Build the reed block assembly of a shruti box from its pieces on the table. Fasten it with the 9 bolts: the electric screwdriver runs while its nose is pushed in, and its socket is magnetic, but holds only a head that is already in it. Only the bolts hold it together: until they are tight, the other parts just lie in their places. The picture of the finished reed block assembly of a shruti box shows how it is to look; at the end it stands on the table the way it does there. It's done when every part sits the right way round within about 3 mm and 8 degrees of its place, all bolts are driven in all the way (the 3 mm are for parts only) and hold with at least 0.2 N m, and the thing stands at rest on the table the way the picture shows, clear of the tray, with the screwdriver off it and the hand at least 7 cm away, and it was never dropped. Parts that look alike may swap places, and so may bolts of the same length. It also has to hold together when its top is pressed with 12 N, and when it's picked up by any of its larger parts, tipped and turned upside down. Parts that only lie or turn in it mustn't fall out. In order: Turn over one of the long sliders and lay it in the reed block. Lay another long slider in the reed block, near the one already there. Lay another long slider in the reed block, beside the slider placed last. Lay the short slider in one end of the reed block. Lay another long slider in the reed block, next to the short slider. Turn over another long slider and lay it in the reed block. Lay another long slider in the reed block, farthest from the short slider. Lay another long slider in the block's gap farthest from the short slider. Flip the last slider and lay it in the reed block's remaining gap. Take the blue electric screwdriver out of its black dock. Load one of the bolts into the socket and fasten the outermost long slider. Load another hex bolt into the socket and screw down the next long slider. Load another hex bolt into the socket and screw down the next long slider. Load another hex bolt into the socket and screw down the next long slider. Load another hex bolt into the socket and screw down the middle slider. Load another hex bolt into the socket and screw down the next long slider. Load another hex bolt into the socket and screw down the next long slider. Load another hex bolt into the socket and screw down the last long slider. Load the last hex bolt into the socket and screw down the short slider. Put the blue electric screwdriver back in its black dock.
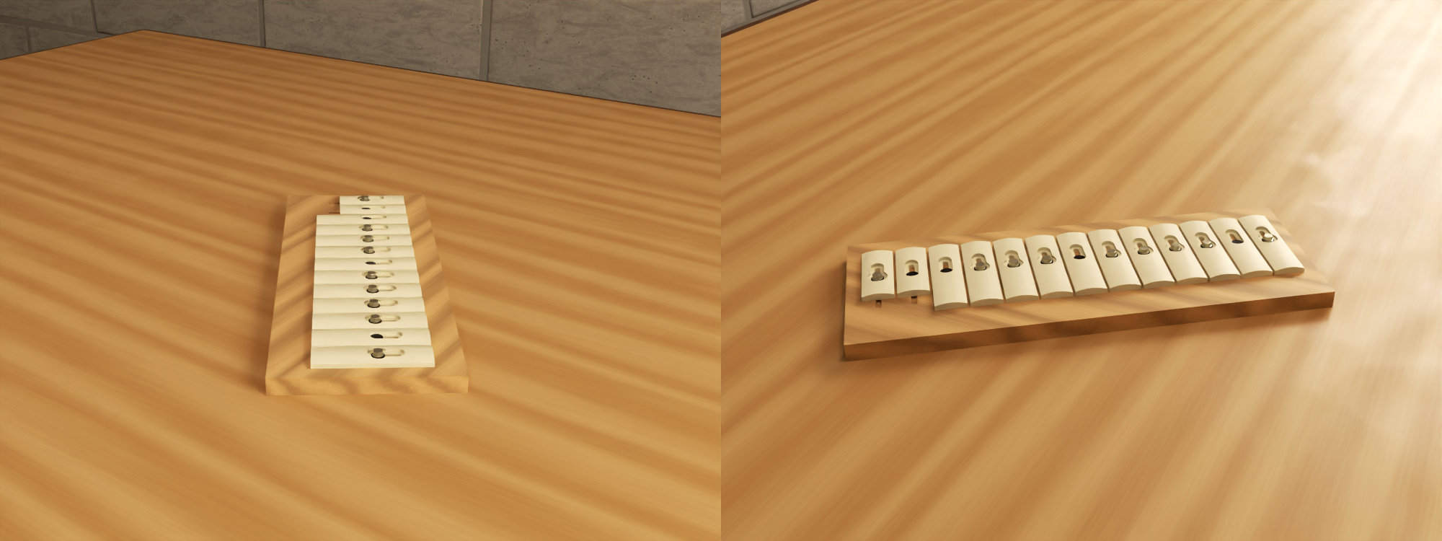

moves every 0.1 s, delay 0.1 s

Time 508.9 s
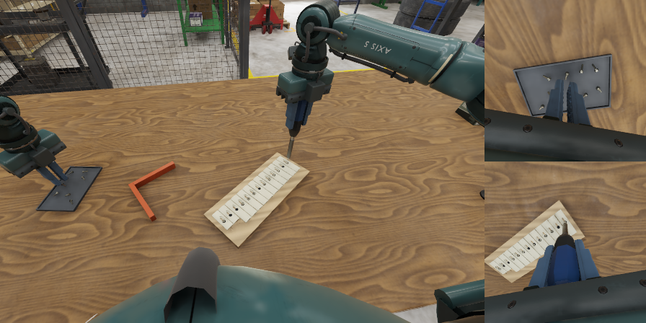C546 R535581360500600499591500541029e594535314 L381613339501600500539499592008e379538266

R500505500 L500511500
R499504501 L500507500
R499504501 L500504500
R499501499
R500500497 L500501500500500500493
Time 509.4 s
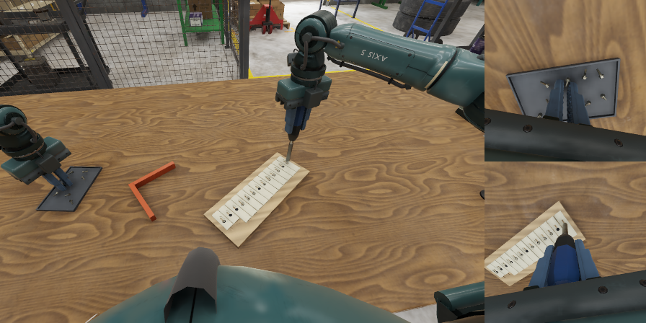C546 R535583360500600499591500541029e594536314 L381616339501600501539499592008e379540267

R502500499
R502500502
R499500502
R497499500
R499499498
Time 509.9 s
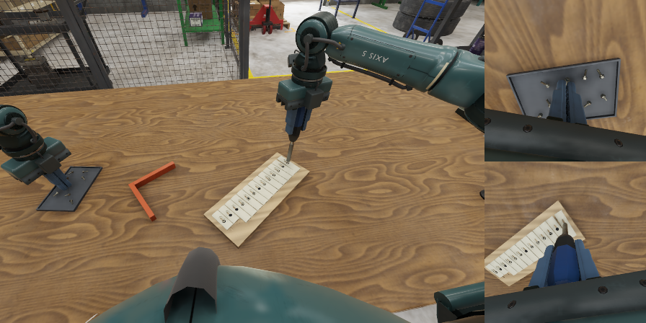C546 R535584360500600499591501541029e594536314 L381616339501600500539499592002e379540267

R502499498 L500500500
R502499502 L500497500
R499499504 L500492500
R498499500 L500487500
R498499497 L501485500
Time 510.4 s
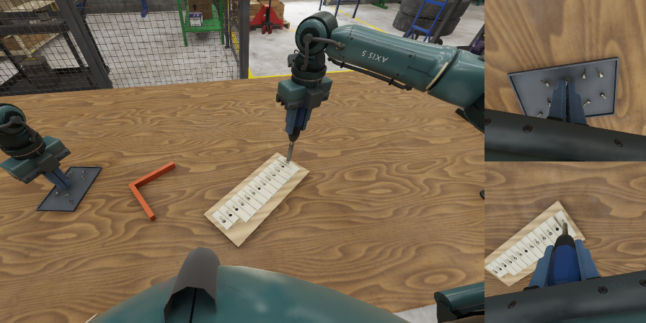C546 R535584360500600499591500541029e594536314 L381613339501600501539499592002e379538266

R499500498501500500500 L501489500
R501501501 L500494500
L500498500
R500500501
R499500500
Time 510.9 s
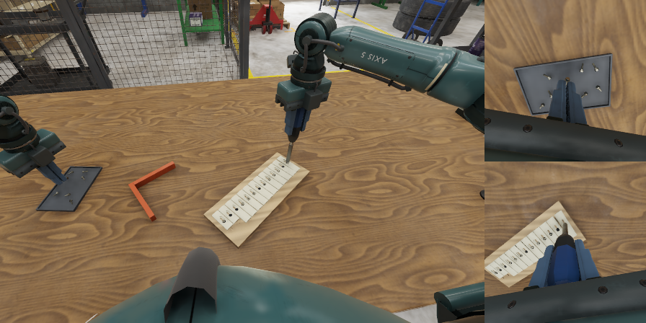C546 R535584360500600499591500541029e594536314 L381610339501600500539499592002e379537266

hold
hold
hold
hold
hold
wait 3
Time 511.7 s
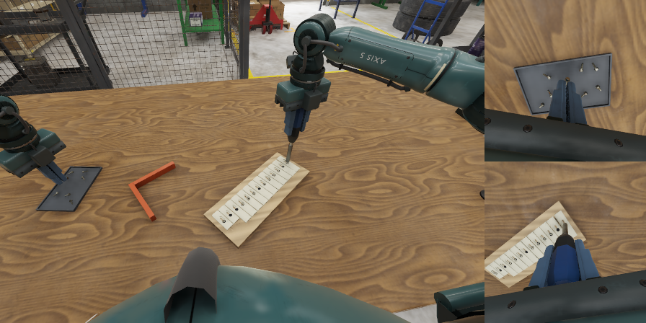C546 R535584360500600499591500541029e594536314 L381610339501600500539499592002e379537266

hold
hold
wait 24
R500499501 L501497499500501500500
R501500502 L505490497500504499500
L511486495500510497500
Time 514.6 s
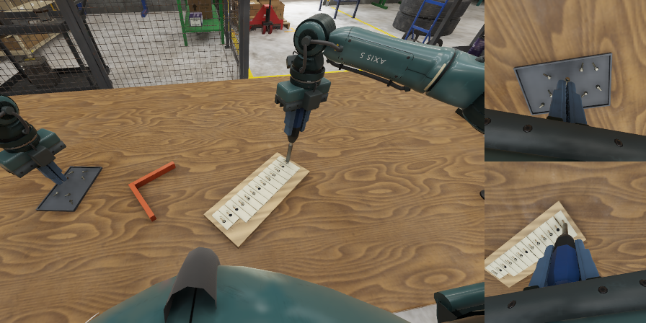C546 R535584360500600499591500541029e594536314 L382609339501600500541499591002e378536265

R501501501 L518488493501518494500
L522492491501524492500
R500501500 L523494490502527491500
R499501500 L524495489503527490500
R499501499 L524496489504526490500
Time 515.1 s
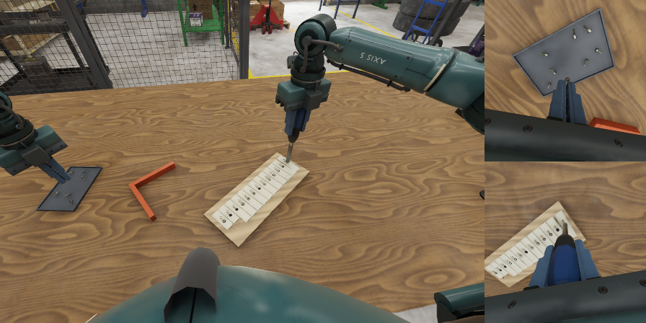C546 R535585360500600499591500541029e594536314 L392604334513599500572490569002e375536260

R499501499 L524496489505526490500
R498501499 L524497489506527490500
L523497489507526491500e496501491
R499501500 L524498489508526491500
L524498489509526491500
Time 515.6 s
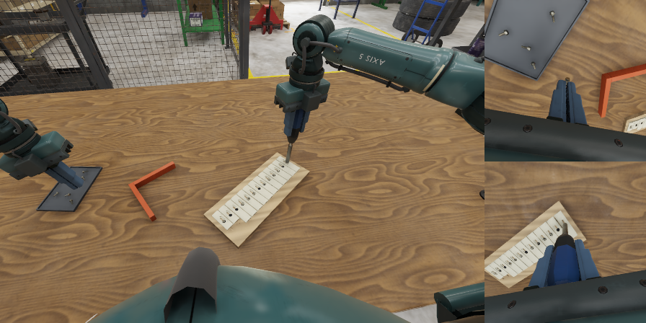C546 R535586360501600499591500541029e594537314 L405603328530595500592471526002e373538255

R501500501 L524499490510525490500
R501500502 L523498490511525490500
R502501502 L524498490511525490500
L524497490512524491500
L523497490513523491500
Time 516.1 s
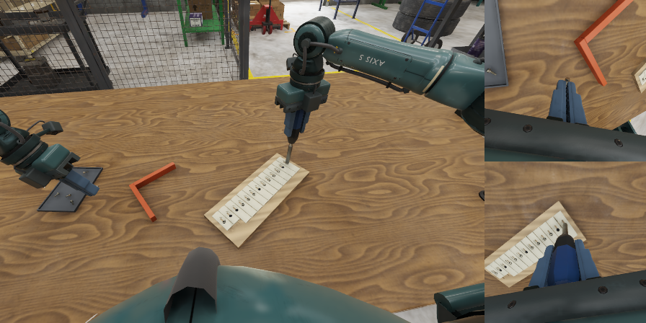C546 R535586360500600499591501541029e594537314 L419602322548588501584454471002e372541251

R500502500 L523497489514523491500
L524497489515523490500
R500502500 L524496490516522490500
L523496491516522491500
L524496490517521491500
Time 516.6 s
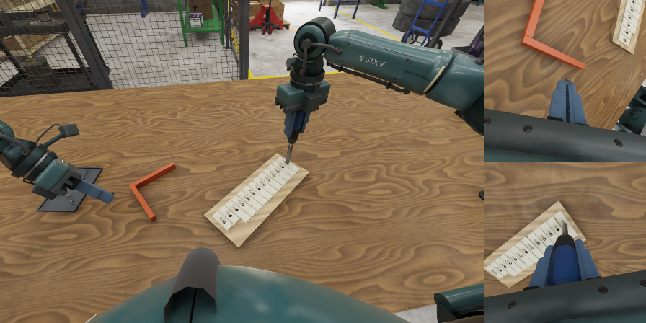C546 R535586360500600499591500541029e594537314 L431600317562578501555457429002e371544247

L524496489518520491500
L523497489518520491500e498502495
L523496490519520491500
L523495490520519491500
L523494489520518491500
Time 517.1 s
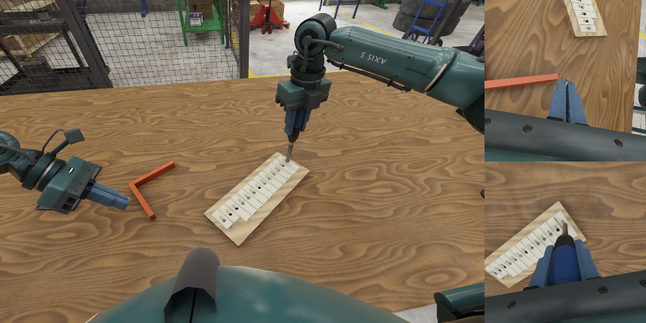C546 R535584360500600499591501541029e594536314 L443596312573568502522478405002e370545244

L519495490518515492500
L513496494512510494500
L507498497506505497500
hold
hold
